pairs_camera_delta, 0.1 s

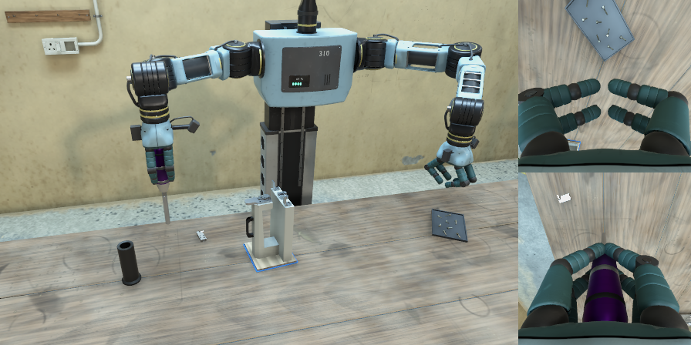R -219 6 898, 0 89 46, 22 45 -87, 0, tips 19 -6 130, 19 6 131, -19 13 131, -19 -13 131. L 522 39 1098, 1 87 48, 54 41 -74, 7, tips 19 11 108, 19 -12 108, -19 -12 108, -19 12 108. Base. Camera 709, 0 -89 -46

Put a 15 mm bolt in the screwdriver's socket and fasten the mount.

R: position x=+0 y=-1 z=+0 rotation rx=+0.0 ry=+0.0 rz=+0.0 thumb thumb_x=-1 thumb_y=+8 thumb_z=-4 index index_x=+0 index_y=-16 index_z=-9 middle middle_x=+0 middle_y=-15 middle_z=-6 ring ring_x=+0 ring_y=+16 ring_z=-7 | L: position x=+11 y=+44 z=+16 rotation rx=-0.5 ry=-10.1 rz=-5.6 grip=-7 thumb thumb_x=+0 thumb_y=-5 thumb_z=-3 index index_x=+0 index_y=+8 index_z=-5 middle middle_x=+0 middle_y=+8 middle_z=-5 ring ring_x=+0 ring_y=-8 ring_z=-5 | base forward=+0 left=+0 turn_left=+0.0
